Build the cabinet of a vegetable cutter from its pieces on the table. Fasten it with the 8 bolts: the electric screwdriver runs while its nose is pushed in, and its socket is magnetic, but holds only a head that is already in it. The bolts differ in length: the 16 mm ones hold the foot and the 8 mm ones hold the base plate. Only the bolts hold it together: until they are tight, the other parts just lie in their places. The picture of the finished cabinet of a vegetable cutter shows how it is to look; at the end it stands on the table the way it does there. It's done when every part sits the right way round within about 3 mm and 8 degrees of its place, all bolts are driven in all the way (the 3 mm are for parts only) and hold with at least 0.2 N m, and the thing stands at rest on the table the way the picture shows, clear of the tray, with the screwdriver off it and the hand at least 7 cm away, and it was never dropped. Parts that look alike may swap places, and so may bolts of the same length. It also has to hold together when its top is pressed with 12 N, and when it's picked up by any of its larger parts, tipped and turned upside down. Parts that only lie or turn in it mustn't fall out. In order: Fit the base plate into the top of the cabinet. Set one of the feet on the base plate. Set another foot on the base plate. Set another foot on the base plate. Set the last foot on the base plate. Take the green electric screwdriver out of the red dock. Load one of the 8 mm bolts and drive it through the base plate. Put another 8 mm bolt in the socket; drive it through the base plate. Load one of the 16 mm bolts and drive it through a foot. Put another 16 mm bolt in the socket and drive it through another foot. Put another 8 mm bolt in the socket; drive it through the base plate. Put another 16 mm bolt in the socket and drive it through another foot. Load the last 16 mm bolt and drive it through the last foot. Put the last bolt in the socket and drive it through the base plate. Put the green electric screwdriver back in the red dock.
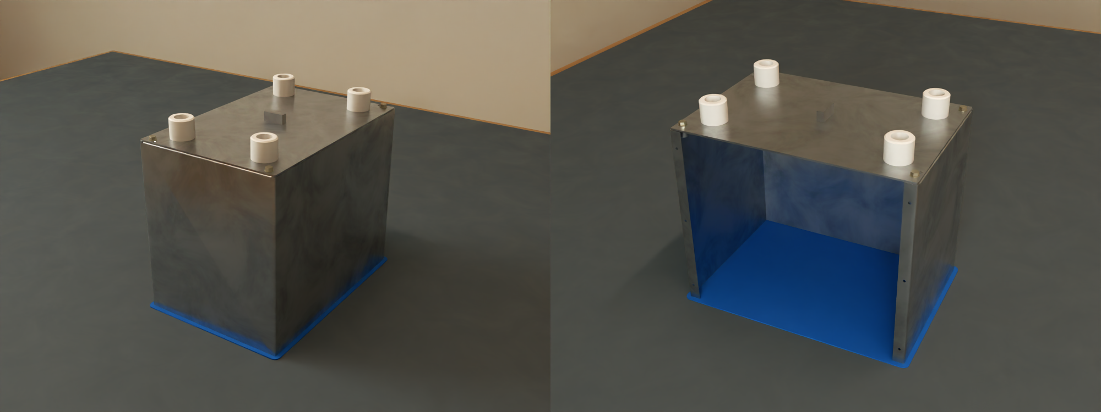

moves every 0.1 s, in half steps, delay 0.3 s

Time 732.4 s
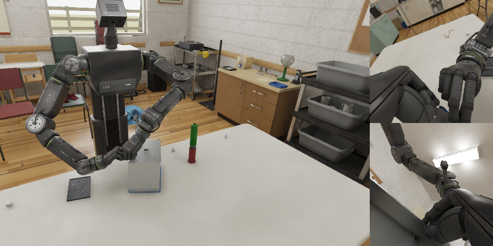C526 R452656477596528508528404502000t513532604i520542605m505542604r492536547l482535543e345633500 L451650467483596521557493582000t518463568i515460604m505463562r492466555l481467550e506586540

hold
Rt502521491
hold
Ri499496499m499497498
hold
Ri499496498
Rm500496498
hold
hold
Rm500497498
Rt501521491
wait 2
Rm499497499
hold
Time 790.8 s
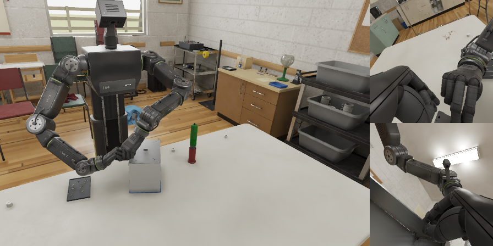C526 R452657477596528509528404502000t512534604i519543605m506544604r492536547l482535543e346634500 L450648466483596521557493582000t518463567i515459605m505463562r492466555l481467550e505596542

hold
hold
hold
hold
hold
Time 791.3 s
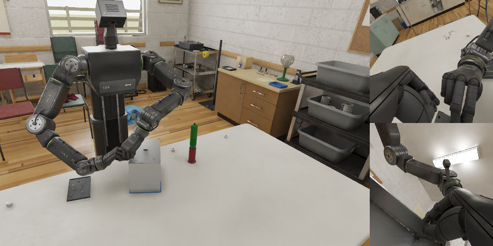C526 R452657477596528509528404502000t512534604i519543605m505544604r492536547l482535543e346634500 L450648466483596521557493582000t518463567i515459605m505463562r492466555l481467550e505596542

R500504503m500491495
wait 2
R500504506m497492496
hold
R499506504i499491496m497491495
hold
Ri498490496
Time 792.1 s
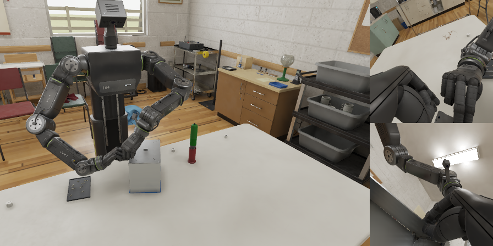C526 R452657477596528509528404502000t513534604i519543605m507544604r492536547l482535543e346634500 L450648466483596521557493582000t518463567i515459605m505463562r492466555l481467550e505596542

Rm499490495
Rt504515494
hold
hold
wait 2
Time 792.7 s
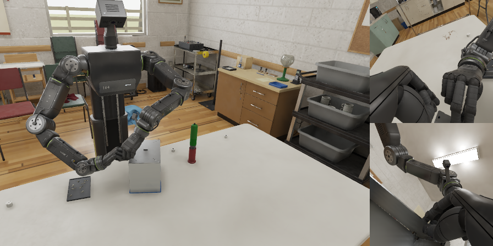C526 R452657477596528509528404502000t512535604i520544606m505545604r492536547l482535543e346634500 L450648466483596521557493582000t518463567i515459605m505463562r492466555l481467550e505596542

hold
Ri497489495m499490494
hold
hold
Rm502489494
Ri497490496
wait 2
Rm503488493
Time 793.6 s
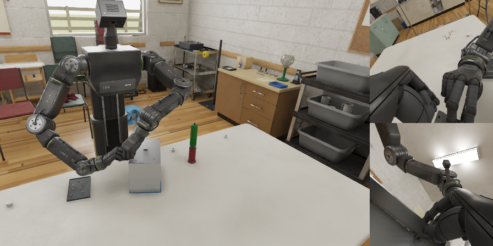C526 R452657477596527509527404502000t512535604i519544606m501544604r492536547l482535543e346634500 L450648466483596521557493582000t518463567i515459605m505463562r492466555l481467550e505596542

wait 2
Rt503514494i498489495m501489494
Rm500490494
Rm501489494
Rm502488493
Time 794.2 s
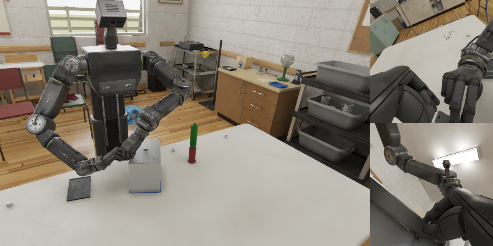C526 R452657477596528508527404502000t513535604i519544606m504544604r492536547l482535543e346634500 L450648466483596521557493582000t518463567i515459605m505463562r492466555l481467550e505596542

Rt502515494i496489495m500490495
Ri496488495
Ri497489495
Rm499490495
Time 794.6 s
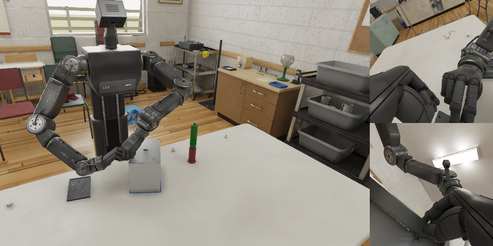C526 R452657477596528508527404502000t513535604i521544605m505544604r492536547l482535543e346634500 L450648466483596521557493582000t518463567i515459605m505463562r492466555l481467550e505596542

hold
Ri496488495
Rm497491495
hold
Rt503515494i497489495
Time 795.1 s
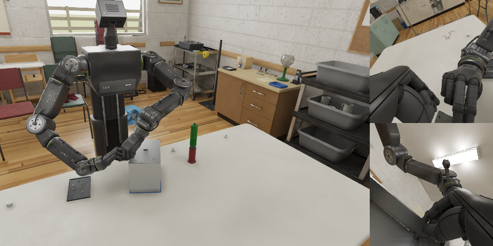C526 R452657477596528508527404502000t513535604i521544605m507544604r492536547l482535543e346634500 L450648466483596521557493582000t518463567i515459605m505463562r492466555l481467550e505596542

Rt504514494m499490494
Rm500489494
hold
Ri496488495
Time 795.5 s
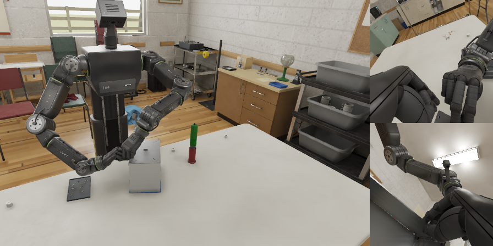C526 R452657477596528508527404502000t512535604i520544606m505544604r492536547l482535543e346634500 L450648466483596521557493582000t518463567i515459605m505463562r492466555l481467550e505596542

hold
Ri497489495
Rm501489493
hold
Rt503514494
hold
Rm501489494
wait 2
Rm503488493
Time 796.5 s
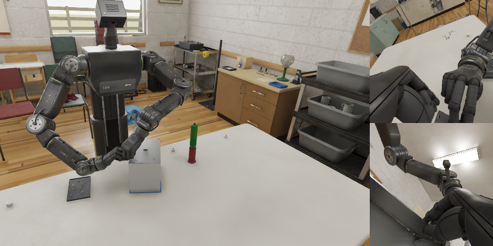C526 R452657477596528509527404502000t512535604i519544605m503544604r492536547l482535543e346634500 L450648466483596521557493582000t518463567i515459605m505463562r492466555l481467550e505596542

Rm503488493
hold
Rm502489493
Rt502514494m501490494
hold
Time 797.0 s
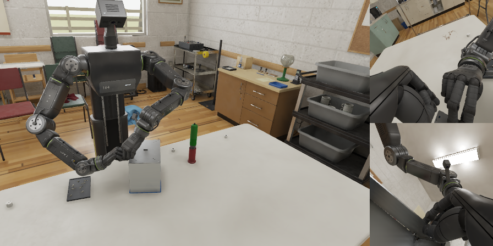C526 R452657477596527508527404502000t512534604i519544605m503544604r492536547l482535543e346634500 L450648466483596521557493582000t518463567i515459605m505463562r492466555l481467550e505596542

hold
Rm497492496
hold
hold
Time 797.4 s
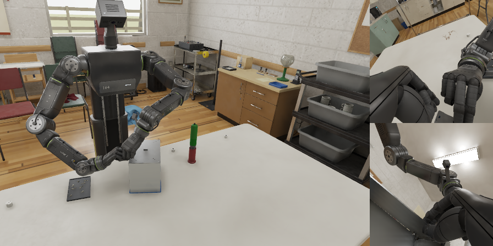C526 R452657477596527508527404502000t512534604i519544605m508544604r492536547l482535543e346634500 L450648466483596521557493582000t518463567i515459605m505463562r492466555l481467550e505596542

Rm499490495
hold
Rt503513495m500489494
Rm502488493
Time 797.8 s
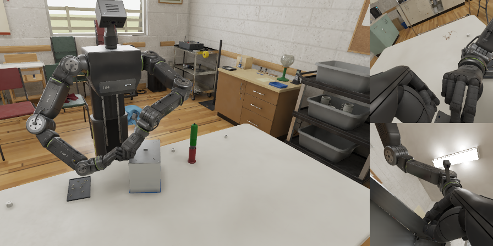C526 R452657477596528509528404502000t512535604i519544605m504544604r492536547l482535543e346634500 L450648466483596521557493582000t518463567i515459605m505463562r492466555l481467550e505596542

hold
Rm500490494
hold
Rm501489494
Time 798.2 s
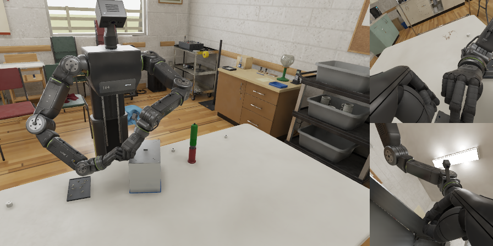C526 R452657477596528509527404502000t512534604i519544605m504544604r492536547l482535543e346634500 L450648466483596521557493582000t518463567i515459605m505463562r492466555l481467550e505596542

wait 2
Rt503514494m503488493
hold
Rm502489493
Rm499491495
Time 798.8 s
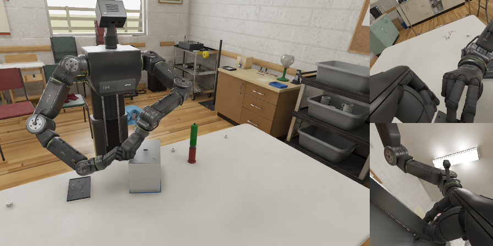C526 R452657477596527509527404502000t512534604i519543605m501544604r492536547l482535543e346634500 L450648466483596521557493582000t518463567i515459605m505463562r492466555l481467550e505596542

hold
hold
Rt502513495m500490494
Rm501489494
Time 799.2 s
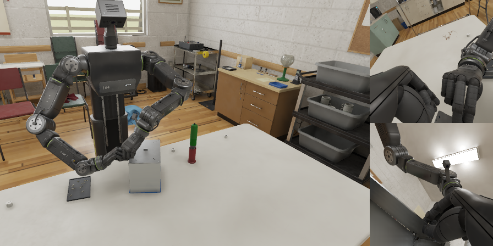C526 R452657477596527509527404502000t512534604i519544605m506544604r492536547l482535543e346634500 L450648466483596521557493582000t518463567i515459605m505463562r492466555l481467550e505596542

hold
Rt503514495m503488493
hold
hold
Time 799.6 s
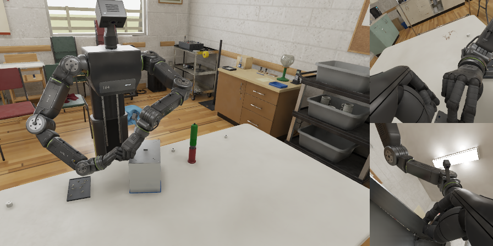C526 R452657477596528509527404502000t512534604i519544605m502544604r492536547l482535543e346634500 L450648466483596521557493582000t518463567i515459605m505463562r492466555l481467550e505596542

Rt502513495i498488495m500490495
hold
hold
Ri494487494m503488493
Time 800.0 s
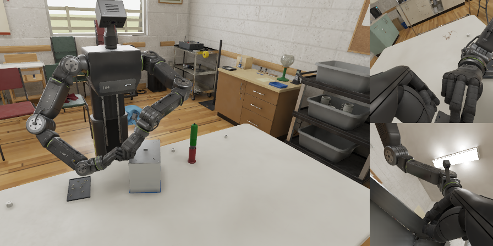C526 R452657477596528509527404502000t512535604i519544605m504544604r492536547l482535543e346634500 L450648466483596521557493582000t518463567i515459605m505463562r492466555l481467550e505596542

Rt502514494
Rm503489494
Rt501514494m501491495
hold
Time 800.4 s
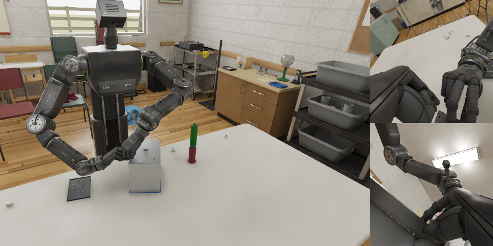C526 R452657477596527508527404502000t513534604i524543605m502544604r492536547l482535543e346634500 L450648466483596521557493582000t518463567i515459605m505463562r492466555l481467550e505596542

Rt502518493i495494498m502495498
Rt502516493i495494497
Rm501494497
Rt502514494i497491496m500492496
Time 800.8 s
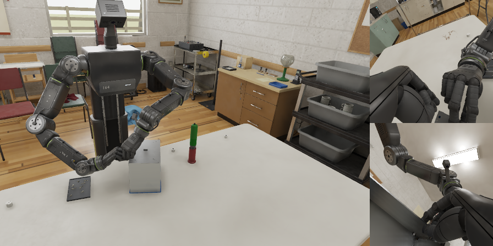C526 R452657477596528508527404502000t513535604i523541605m504543603r492536547l482535543e346634500 L450648466483596521557493582000t518463567i515459605m505463562r492466555l481467550e505596542

hold
Rt502513494
R501502501
hold
R501500501i498492496
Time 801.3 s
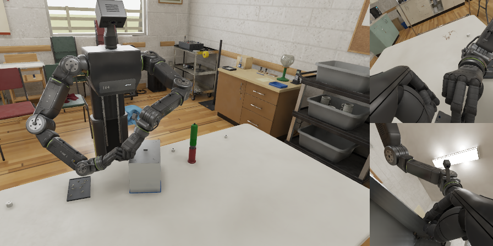C526 R452657477596528509528404502000t512536603i520543605m505545604r492536547l482535543e346634500 L450648466483596521557493582000t518463567i515459605m505463562r492466555l481467550e505596542

Rt503513495
R501498501
R500498503i498493497
Rt503514494
Ri498494498
hold
R500500503
R500502503
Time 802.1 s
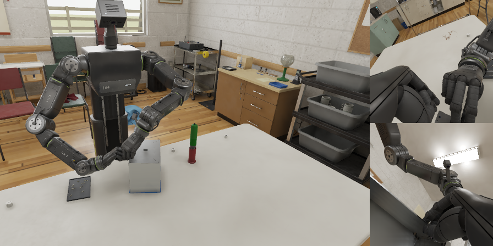C526 R452657477596528509528404502000t512535604i520542605m504544604r492536547l482535543e345634500 L450648466483596521557493582000t518463567i515459605m505463562r492466555l481467550e505596542

hold
hold
R501504501
Rm500492495
Rt503513495
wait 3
